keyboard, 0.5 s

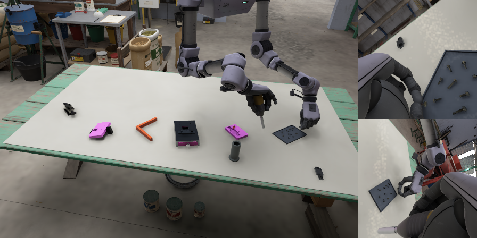R 352 589 910, 42 88 -23, 71 -17 68, 25, tips 15 21 124, 22 63 126, 5 61 125, -11 55 122, -36 83 110. L 639 792 1049, 0 100 -1, 11 1 99, 0, tips 16 -41 108, 21 -52 109, 5 -45 64, -12 -42 57, -28 -39 52. Base. Camera 827, 1 58 82, 100 -1 0

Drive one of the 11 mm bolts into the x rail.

R> d28 r24 s20 i6 q2 l15 x15 L> a18 r36 s35 k4 q2 j11
